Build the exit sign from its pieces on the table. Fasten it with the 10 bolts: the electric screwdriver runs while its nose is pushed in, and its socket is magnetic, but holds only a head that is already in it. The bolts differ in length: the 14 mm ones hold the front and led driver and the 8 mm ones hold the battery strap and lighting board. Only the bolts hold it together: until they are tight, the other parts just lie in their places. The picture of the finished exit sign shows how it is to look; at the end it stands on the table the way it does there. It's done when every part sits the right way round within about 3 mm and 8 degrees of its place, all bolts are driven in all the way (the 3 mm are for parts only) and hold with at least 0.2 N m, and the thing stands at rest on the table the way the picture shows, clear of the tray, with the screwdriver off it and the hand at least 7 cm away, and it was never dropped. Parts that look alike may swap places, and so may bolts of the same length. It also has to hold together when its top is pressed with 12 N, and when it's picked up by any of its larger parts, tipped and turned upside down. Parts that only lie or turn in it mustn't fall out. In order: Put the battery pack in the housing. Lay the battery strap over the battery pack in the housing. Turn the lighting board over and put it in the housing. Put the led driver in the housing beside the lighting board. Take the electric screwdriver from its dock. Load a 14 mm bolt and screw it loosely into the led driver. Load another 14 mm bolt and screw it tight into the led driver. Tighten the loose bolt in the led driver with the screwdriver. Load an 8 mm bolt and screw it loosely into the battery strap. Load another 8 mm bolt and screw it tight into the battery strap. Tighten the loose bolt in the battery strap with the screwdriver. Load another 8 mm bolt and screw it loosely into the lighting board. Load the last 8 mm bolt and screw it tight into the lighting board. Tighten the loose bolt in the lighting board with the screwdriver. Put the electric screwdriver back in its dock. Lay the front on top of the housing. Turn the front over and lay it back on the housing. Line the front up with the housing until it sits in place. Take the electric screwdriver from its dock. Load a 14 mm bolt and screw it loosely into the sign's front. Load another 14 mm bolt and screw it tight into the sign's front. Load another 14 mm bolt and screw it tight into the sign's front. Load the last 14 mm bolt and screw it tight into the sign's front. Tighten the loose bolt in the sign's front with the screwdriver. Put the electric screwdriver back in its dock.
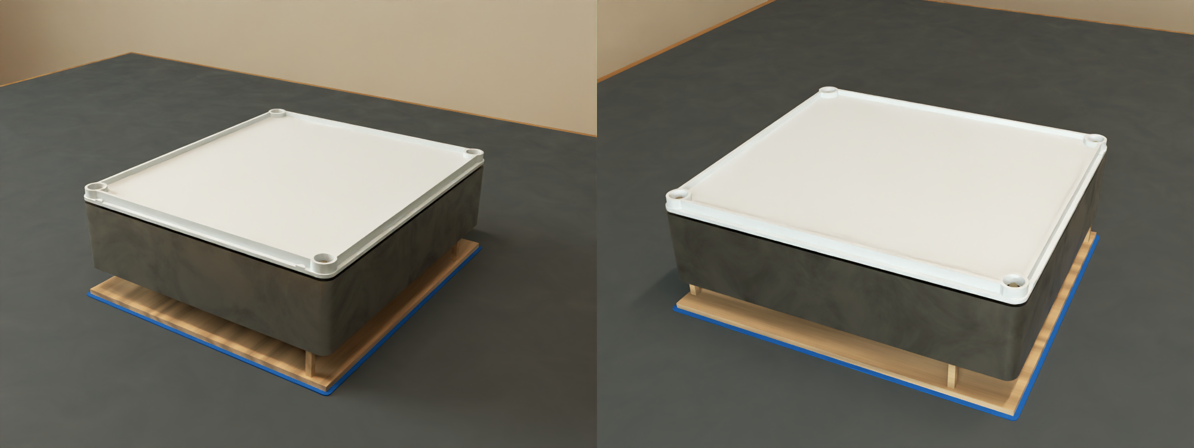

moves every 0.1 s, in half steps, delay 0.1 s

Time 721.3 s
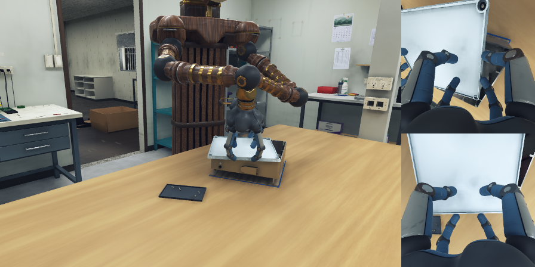C514 R543576491505595531561521423087t500451679i550500678m494557680r444508680e464503543 L550577549496594467440524576079t500555680i544500677m500457677r447507678e636541627

Rm509485497r513489498 Lt500488497i498500499m500502499r513493497
Rm510484497r514488498 Lt500489498i501500501m500499501r512493498
Rm510482496r515487497 Lt500490498i503500501m500497501r510493498
Rm511481496r516485497
R506502519m512480495r517484496 Lt500491498i503500501m500497501r509493499
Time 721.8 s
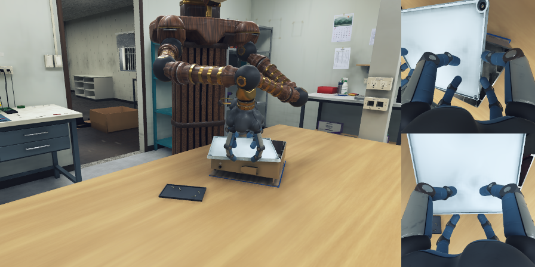C514 R542576490505595530561521423087t500451679i550500678m495557680r444508680e464503543 L550577548496595468440523577073t500555679i539500676m500462676r448507678e636541627

R506500519m513479495r518484496 L502498488
R505496521m513478494r519483495 L502494488
R507492521m514478493r519482494 L506488489492500501500t500489498i499500500m500501500r511492498
R509486525506504497500m515478493r520482494e506496499 L515484490492504501500t500487497i497500499m500503499r513491497
R512484532506510497500m515478493r520481494 L527480493494506501500t500484496i495500498m500505498r515490496
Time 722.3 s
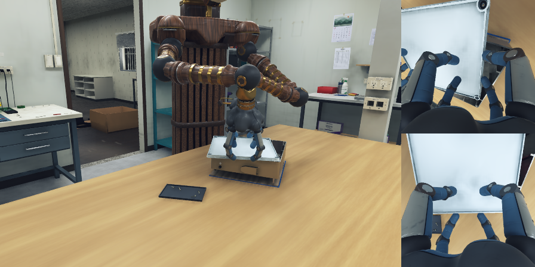C514 R542575490505595530561521423083t500451679i550500678m497554680r446504679e464503542 L550576549495595468441524577078t500557680i541500677m500460677r447510678e636541627

R515484540506514499500m514478493r520481494 L541478497494510503500
R518488547508518499500r520481494 L554480503492516503500t500484496r515489497
R522494549508520497500m514479492r521481493 L556486501492518503500i499500500e548492547
R522500547508518497500 L549494498494514503500
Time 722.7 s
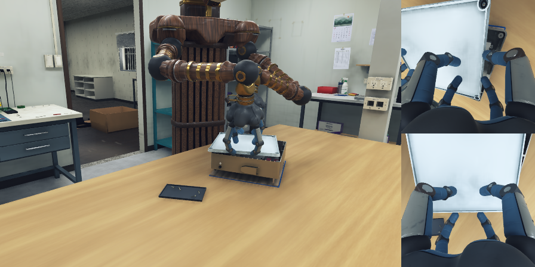C514 R544572494508595529552521417080t500451679i550500678m498550679r448501679e459503542 L558573552492595468450523583074t500558680i537500675m500464675r447511678e643539633

R521502541508514497500m515480492 L535498493494510501500
R518504535509508495500r521483493 L520498488492506503500
R514504530507504495500m514481493 L508498487492502503500
Rm514481493r521484493
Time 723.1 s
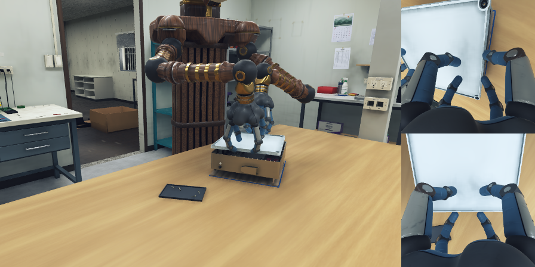C514 R546572497512595528542521412079t500451679i550500678m499549678r449500679e455505543 L567573554488595470459523588074t500558680i536500675m500465675r448511678e650537640

Rr521484493 L496496485494496503500
hold
Rm514482494 L496494485
Rr521484494
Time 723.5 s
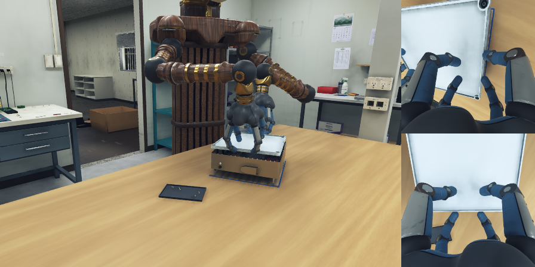C514 R546572498512595528541521411079t500451679i550500678m500549678r450499679e455505543 L568573554489595470460523589074t500558680i536500675m500465675r447511678e650537640

hold
hold
Rm513482494r521484493
hold
hold
hold
hold
Rm512483494
Rr521485493
hold
hold
hold
Rm512483495
hold
Rm511483495
hold
hold
hold
hold
Rm511484494
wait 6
Rm510484495
hold
hold
hold
hold
Rm510485494r521486492
hold
Lr514489497
Lm500499500
Rm509484495
Rr521485493
hold
Lm500501500r515489497
hold
hold
hold
hold
Rm509484496
hold
Lr514489497
Lm500499500
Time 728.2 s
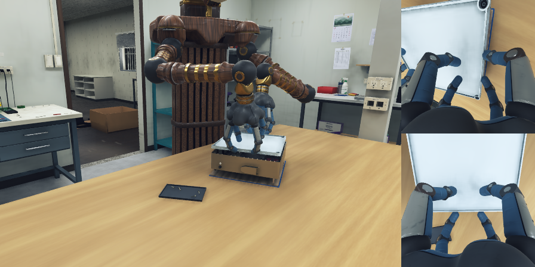C514 R546572498512595528542520412080t500451679i550500678m500550679r450500679e455505543 L568573554489595470460523589074t500558680i536500675m500465675r447511678e650537640

hold
Rm509484495 Li501500500
R513500526508500497500
Rm508484495r522484493 Li500501500m500501500r515489497
Li499500500
Lt500483496i498500500m500502500r516489497
Rm509484495 Lr516489496
Rr523484492
Li501500500m500499500r515489497
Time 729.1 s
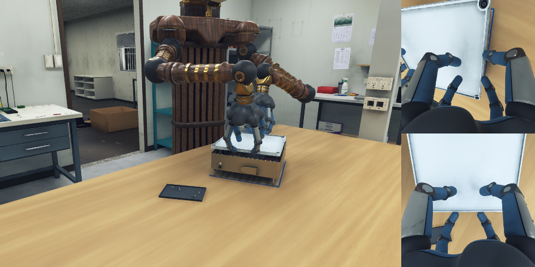C514 R546572498512595528542521412080t500451679i550500678m499550679r449500679e455505543 L568573554488595470460523589073t500558680i536500675m500465675r447511678e650537640

Lt500484496i502500500m500498500r513489497
R513502524m510484495 Lt500485497i503500501m500497501
Lr512489498
Lt500484496i499500500m500501500r514489497
Rm510484494r524484491 Lt500483496
Li499500499m500501499
hold
Lt500484496i501500500m500499500
hold
Lt500483496i499500500m500501500r515489496
Lt500482496i498500500r516489496
Rr524484491 Lt500481496i497500499m500503499r517489496
hold
Lt500482496i499500500m500501500r516489496
Lt500483496i501500501m500499501r515489497
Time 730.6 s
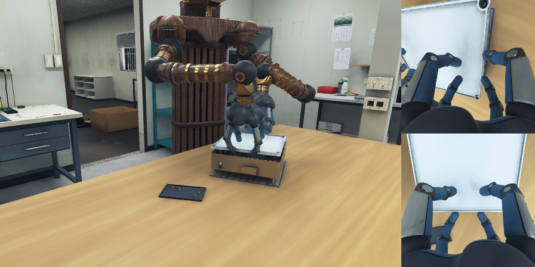C514 R546573498512595528542521412080t500451679i550500678m500550679r450500679e455505543 L568573554489595470460523589074t500558680i536500675m500465675r447511678e650537640

Lt500484496i503500501m500497501r514489497
Rm510484495 Li503500501
Rr525484491 Lt500485497i503500501m500497501r512489498
Lt500484496i501500500m500499500r513489497
Lt500483496i499500499m500501499r515489496
Lt500482496i498500499m500502499r516489496
Li497500499m500503499r517489496
Lt500481495
hold
Rr525483491 Lt500482496
Lr516489496
Li501500500m500499500
Rm510483496 Lt500483496
Li502500501m500498501r515489497
hold
Li500499500m500500501r516489496
Rm510484495 Li499500500m500501500
hold
Li500501500m500500499
Rm510484494r526483490 Li501500500m500499500r515489497
Lt500484496r514489497
hold
Lt500483496r515489497
Lt500482496i499500499m500501499r516488496
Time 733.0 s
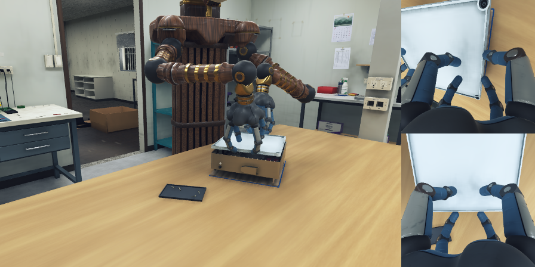C514 R546573498512595528542521412080t500451679i550500678m500550679r450500679e455505543 L568573554488595470460523589073t500558680i535500674m500466674r447511678e650537640

Li498500499m500502499r517488496
Rm509484495
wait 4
Lm500499500r516489496
Li501500500
hold
hold
Li499500500m500501500r517489496
Lt500481496i498500500m500502500r518489496
Rm509485495
hold
Lt500482496i501500500m500499500r517489496
Lt500483496i502500501m500498501r516489497
Li503500501m500497501r514489497
Lt500484496i503500501m500497501
Rm508485495
Lt500483496i501500500m500499500r515488497
R513502524 L496496485t500482496i498500499m500502499r517488496
R513504522 L496496483t500481496i497500499m500503499r518488496
R514510520508502497500 L498500482494496503500i497500499m500503499
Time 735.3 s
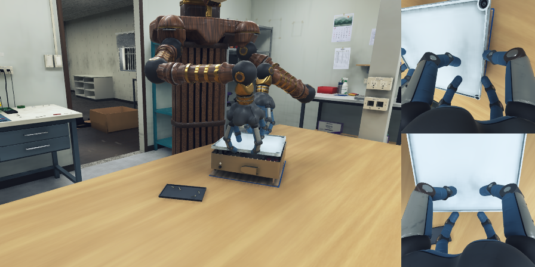C514 R546573498512595528542521412080t500451679i550500678m500550679r450500679e455505543 L568573554488595470460523589074t500558680i536500675m500465675r447511678e650537640

R514514520510502497500r526483491 L498502482496498503500
R515514520 L498502482t500482496i500500501m499500500r517489496
R515510522 L496502481494496503500t500483496i502500501m500498501r515489496
R513504522 L494502483494496503500t500484496i503500501m500497501r514489497
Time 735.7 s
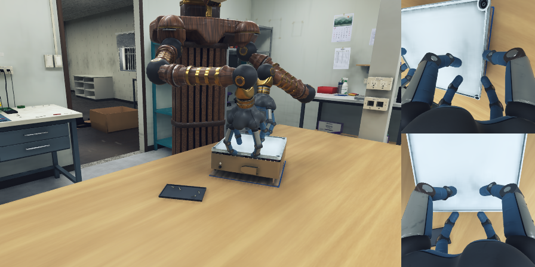C514 R546576497512595530541523412080t500451679i550500678m500550679r450500679e457506543 L569575553488595472461522590072t500558680i534500675m500467674r447511678e650537640

R513502524509502495500 L492500487t500485497i504500501m500496502r512489498
R513500524
R513500524506500497500 Lm500498500r513489497
hold
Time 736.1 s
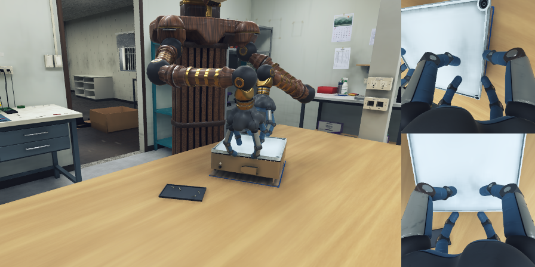C514 R546576497512594531541523412080t500451679i550500678m500550679r450500679e457507543 L568576553488595472461521590076t500558680i538500676m500463676r447511679e650537640

hold
Lt500484497i499500500m500501500r514489497
Rr526483490 Lt500483496i497500499m500503499r516489496
hold
hold
Lr515489497
Rm507485495 Li501500500m500499500
Lt500484496m500499501r514489497
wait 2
Lr515489497
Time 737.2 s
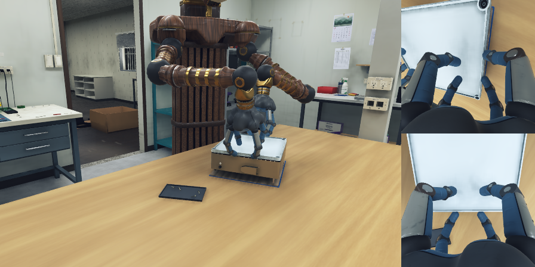C514 R546576497512595530541523412080t500451679i550500678m500550679r450500679e457507543 L568576553488595472461521590074t500558680i536500675m500465675r447511678e650537640

Lt500483496i499500500m500501499
hold
Rm507486495r526484490
Lt500484496m500499500
Li501500500
Lr514489497
Lt500483496i500500499m500501500r515489496
Rm507485496 Li499500500r516489496
Lt500482496i498500500m500502500r517489496
hold
Lt500483496i499500500r516489496
Lt500484496i502500500m500498500r514489496
Lt500485497i503500501m500497501r513489497
Li503500501
Lt500484496i501500500m501500500r515489497
Li499500500m500501500
L496496485t500483496
Rm506485496 L496498485t500482496i498500499m500502499r516489496
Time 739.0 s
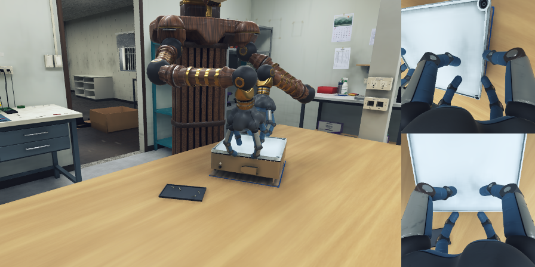C514 R546576497512595530541523412080t500451679i550500678m500550679r450500679e457507543 L568576553488595472461521590074t500558680i537500675m500464675r447511678e650537640

R513502524
R513504524 L496498487t500483496
R513504524 L496500487i501500500m500499500r515489496e499504504
R515506522 L494502487r515489497
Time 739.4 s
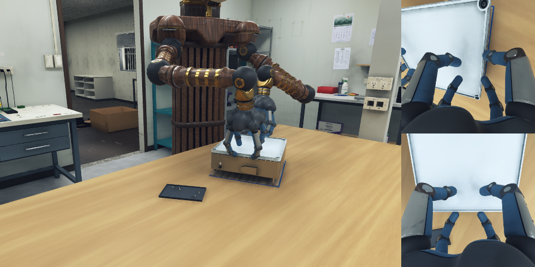C514 R546577497512595530541523412079t500451679i550500678m500549679r451500679e457507543 L569576553488595472461521590072t500557680i535500675m500466674r448511678e650538640

R515506522m505488497r522486492 L494504487
R513506524r521487492 L494502487t500485497
Rr521487493e510504501 Lr513490498
Rm505490498 L494504485m500499501
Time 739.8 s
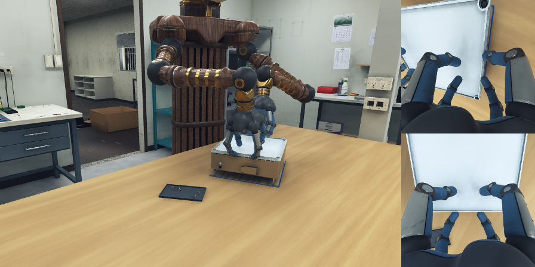C514 R546577497512595530541523412078t500451679i550500678m500548678r451499678e458508544 L569576553489595472461521590072t500556679i536500675m500465675r448510678e650537640

Rr520488493 Lt500486497i501500501
Lr512490498
Rm505491498
Rr520488494
R513506522 Lt500487497i501500500m500499500
Rm505492498r519488494 Lr511490498
hold
Rr519489494
Lt500486497i499500500m500501500r512490498
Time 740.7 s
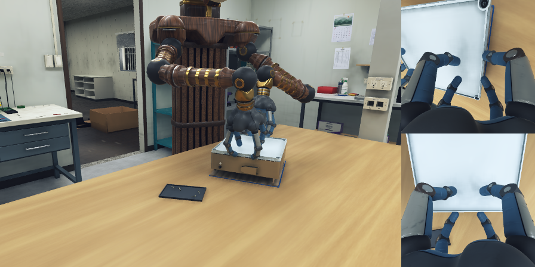C514 R546577497512595530541523412079t500451679i550500678m500549678r451499678e457507543 L569577553488596473461521590074t500556680i538500676m500463676r449510677e650537640

Rr519489495 Lt500485497m500502500r513490498
Rm505493499 Li498500499m500502499
Rr518489495
Lt500486497i500500499m500499500r512490498
Li501500501
Rm505493498r518489495
Lm500500501r513490498
Rm505494498 Li499500500
Lr512490498
Rm506494499 Li501500500
Lt500487497m500499500r511490499
Rr517489495 Li502500500m500498500r510490499
Lt500488497i502500500
Lt500487497i501500500
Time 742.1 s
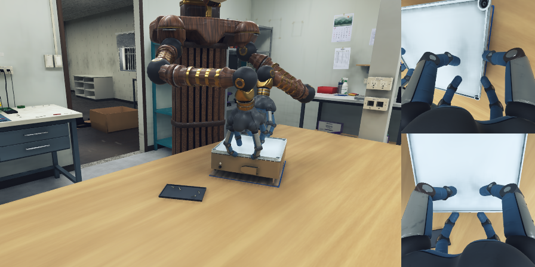C514 R546577497512595530541523412079t500451679i550500678m500549678r451500678e458507543 L569577553489595473461521590075t500557679i539500676m500462676r448510677e650537640

Rr517489496 Lt500486497i498500499m500501499r512490498
Lt500484496i496500498m500504498r515490497
Li495500498m500504498
Rm506494500
Lt500484496i498500500
Rr517489496 Lm500501500
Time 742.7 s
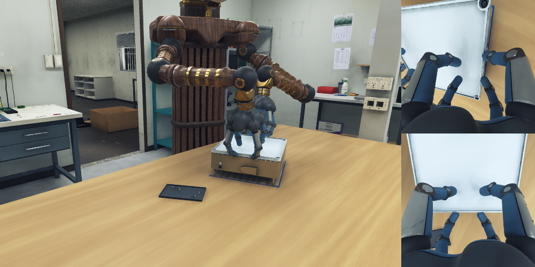C514 R546577497512595530541523412079t500451679i550500678m499549679r450500679e458507543 L569577553489595473461521590071t500556679i535500674m500466674r449510677e650537640

Li501500501m500500501
Lt500485497m500499501r514490498
Rm507495499 Li502500501
Lt500486497m500498501r513490498
Rr517488495 Li502500501r512490498
Lt500487497i503500500m500497500r511490498
Lm500498500
Li502500500
Rm508495499r516489496 Lt500485497i498500500m500502500r513490498
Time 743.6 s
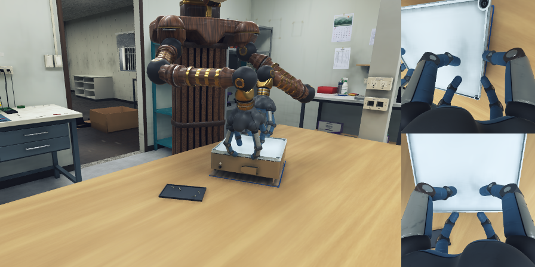C514 R546577497512595530541523412079t500451679i550500678m499549679r450500679e458507543 L569577553489595473461521590074t500556679i538500675m500463675r449510677e650537640

Lt500483496i495500499m500504499r516490497
Rm508496499 Lm500505499
Lt500484496i498500499m500502499
Lt500485496i501500500m500499500r514490497
Rr516488496 L494506487t500486497i503500501m500497501r513493498
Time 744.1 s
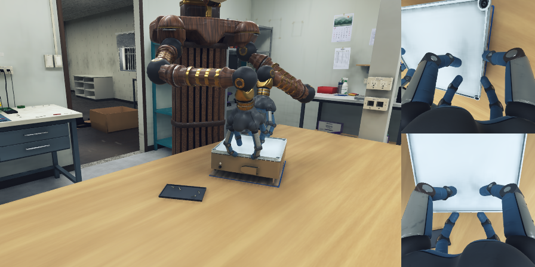C514 R546577497512595530541523412079t500451679i550500678m500550679r450500679e458507543 L569577553489595473461521590071t500556679i535500674m500466675r449510677e650537640

R512508518 Lt500489498i508500502m500492502r508493499
L494504487t500494499i513500504m500486504r502493501
R510508517 L495504489t500496499i514500503m500485503r500493501
R510508515r515488496 Lt500495499i510500502m500489502r500491501
R510508515 L495504491t500493499r500489502
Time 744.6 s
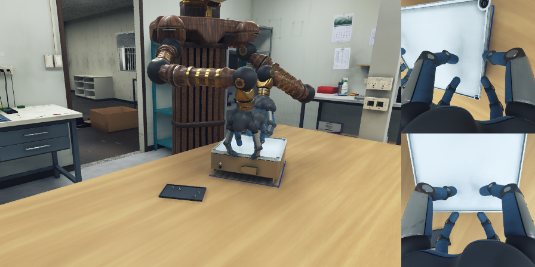C514 R546577497512594530541523412079t500451679i550500678m500549679r451500679e458507543 L569577552488595472461521590084t500557679i546500678m500454678r448511677e650537640

R510508515 L497504494t500495499i496500500m500505500r502488501
R508508513m507497500 L497506496t500490498i487500497m500514497r510489499
Rm507498500r513490496 L499506496t500485496i479500494m500521494r518490496
R508506513m506499500 L499504496t500485496i482500494m500518494r519491495
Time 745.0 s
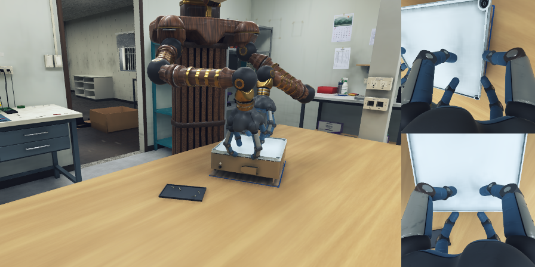C514 R546577497512594531541523412078t500451679i550500678m501548678r452499678e458507543 L569577553488595472461522589082t500556679i546500678m500454678r449509677e650538641

Rm505499500r511491497 L499504496t500489497i494500498m500505498r514492497
Rm505500500 L499502494t500493498i505500502m500495502r508492499
R510504513m504500501 L499502494t500497499i510500504m500490504r505493500
R509504511r510492498 Lt500498500i510500504m500490504r503493501
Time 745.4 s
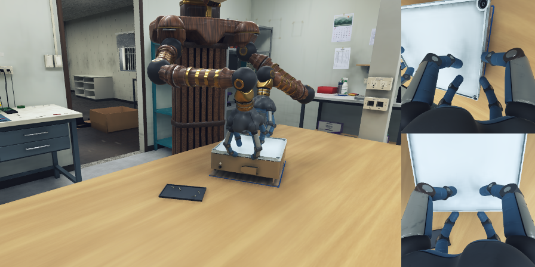C514 R546577497512594531541524412078t500451679i550500678m502548678r453498678e458507543 L569577553488595471459522589067t500553678i533500674m500467674r451507677e651539642

R509504511m504501501r509492498 L497502496t500499500i508500502m500492502r501493501
Rm503502501r509493498 Li506500501m500494501r500493501
Rr508494498 Lt500500501i505500501m500496501r499493501
Rm503503501 Lm500497501r498493501
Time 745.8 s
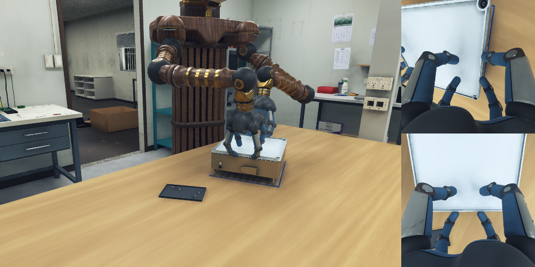C514 R546577496513594531541524412077t500451679i550500678m502547678r453498678e458507543 L569577553488595471459522589078t500554678i543500677m500457677r450507677e651539642

hold
Rm502504501r507495499 Lt500501500m500498500
Li502500500
Rm502504501r507495499 Lr498493501
Rr507495499
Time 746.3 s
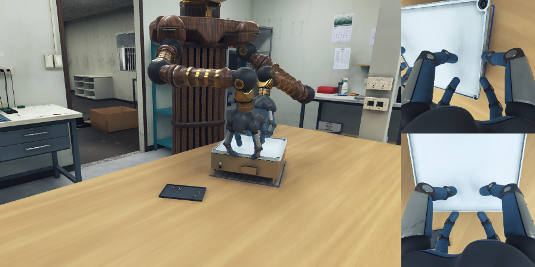C514 R546577497513594532541524412079t500451679i550500678m501549679r452498678e458507543 L569577553488595471460522589082t500554679i547500678m500453678r450507677e651539642

Rr506496499 Lt500498499i497500499m500503499r502493500
Rm501503501 Lt500496499i493500499m500506499r505493500
Lt500495499i492500498m500507498r507493499
Rm501504501r506496499 Lt500494499i493500498m500507498r508493499
Rr506497499 Lt500495499i498500499m500503499r506493499
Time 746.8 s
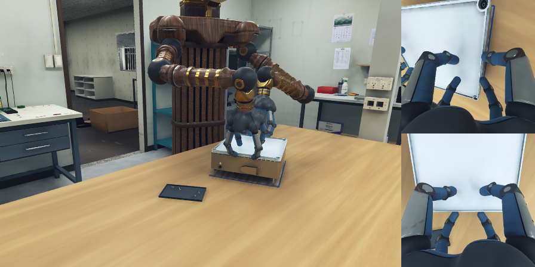C514 R546577497513594532541524412079t500451679i550500678m501549679r451499679e459507543 L569577553488595470459523589076t500554678i541500677m500459677r450507677e651539642

Rr505497499 Lt500497500i502500501m500498501r504494501
Lt500499500i505500502m500495502r502494501
Li505500502m500495502r501494501
Rm501502501 Lt500501500i504500501m500496501r500494501
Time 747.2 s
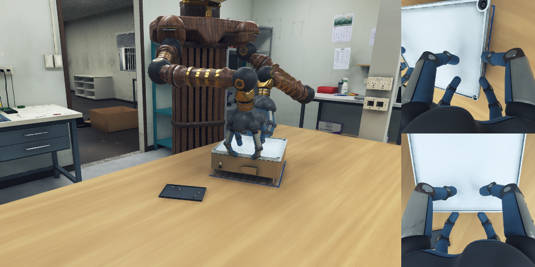C514 R547577497513594532541524412082t500451679i550500678m501552679r451499678e459507543 L569577553488595470459523589077t500554678i543500677m500458677r450505678e651539642

Rr504498500 Lt500498500i501500500m500499500r501495500
Rm500500501 Li501500500m500499500
Rr503498500
Rm500499501r503499500 Lr501495501
hold
Lt500499500
Rm500498501
Rr503499501 Lr500495501
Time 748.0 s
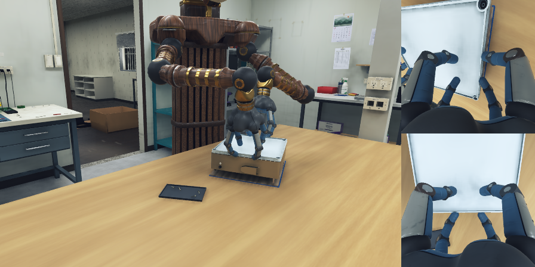C514 R547577497513594531541524412081t500451679i550500678m500551679r451499678e458507543 L569577553488595470459523589079t500554678i545500678m500455678r450505678e651539642

Rr503500501 Li505500501m500495501
Rm500497499r501499501 Lt500497500i498500500m500501500r504498500
Rm501497499r500499501 Lt500495499i495500499m500505499r506497499
Rm501496498
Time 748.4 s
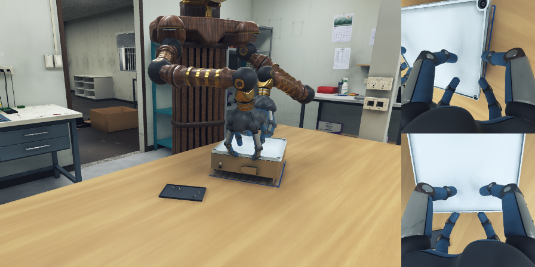C514 R547577497513594532541524412082t500451679i550500678m499553680r452501678e459507543 L569577553488595470459523589081t500555678i546500678m500454678r449503678e651539642

Rr500498501 Lm500504499
Rm502495498r500498501 Lt500497500i501500500m500499500r504497500
Rm502494498r499498501 Lr503498500
Lt500498500i503500501m500497501r502498500
Rm503493499 Lr501498500
Lt500499500i502500501m500498501
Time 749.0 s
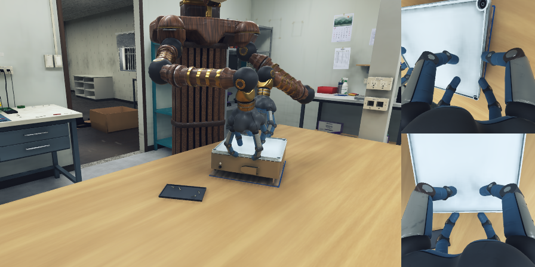C514 R547577497512594532541525412082t500451679i550500678m499552679r451500678e459506543 L569577553488595470459522589078t500554678i544500678m500456678r449503678e651539642

Rm503492499
Rr498498502
Li501500500m500499500r500497501
Rm504492498
Rm504491498 Li501500500m500499500
hold
Rr497498502
Rm504490497
Lt500499500
R503508508m505489497r496498502
L498502500
R501508510 L496502499
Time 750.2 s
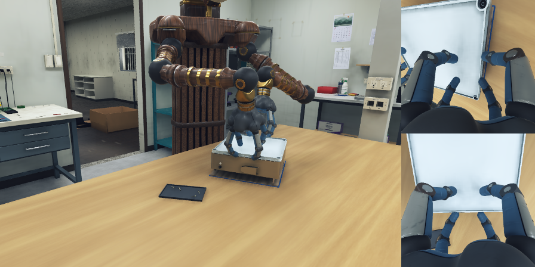C514 R547577496512594532541524412081t500451679i550500678m499551679r452499679e459506543 L569577553488595470460523589080t500554679i546500679m500455679r449503678e651539642

R501508510 L496504501
Rr495499502
R501508508m505489497r494499502 L498504502i501500500m500499500
L498504502i503500500m500497500r499498500
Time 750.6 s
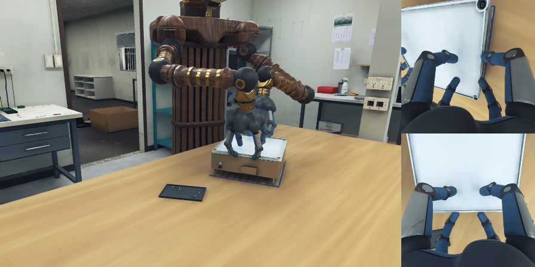C514 R547577496512594532541524412080t500451679i550500678m500551679r452499679e459506543 L569577553488595470459523588080t500554678i546500679m500455679r449502678e651539643

R499508506r493500502 L497504504i506500500m500494500r498499500
L499504504i507500500m500493500r497499500
R499506506r492501502 L501502504t500501501r497499501
L501504506
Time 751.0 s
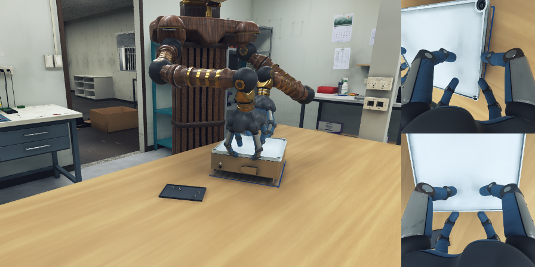C514 R546577496512594532541525412079t500451679i550500678m501549679r453498678e459507543 L569577554487594469459523588084t500552678i552500679m500449679r449501678e651539643

R499504506m503491497r491501502 L501504506t500502501r496499502
Rm502491498r491502503 Lm500499500
R499502504m502492498r491502503 L501504504
Rr493502502 L501502504r495500502
